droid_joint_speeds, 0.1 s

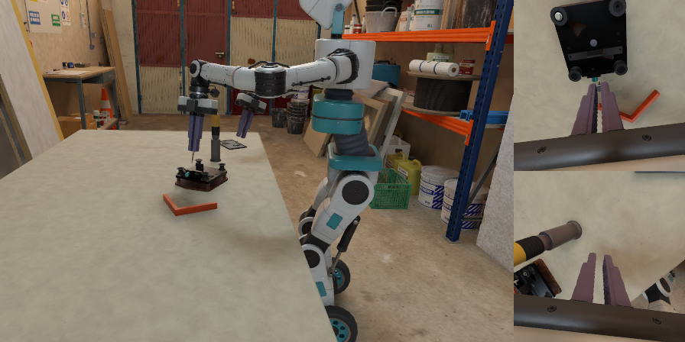R joints 54 35 -65 116 60 -79 -55, 433 -37 105, 21 37 -90, -76 -52 -39, 13. L joints 80 50 -80 89 -108 97 -69, 522 351 142, 5 20 -98, -96 27 0, 7. Torso joints 358. Base. Camera 131 1553 491, 13 -94 -32, -99 -15 4

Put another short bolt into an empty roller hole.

[-0.12, 0.01, 0.25, -0.14, 0.08, -0.18, 1.07, 0.90, -0.03, 0.00, -0.01, 0.00, -0.02, -0.04, 0.01, 1.00, 0.000, 0.000, 0.000, 0.00]
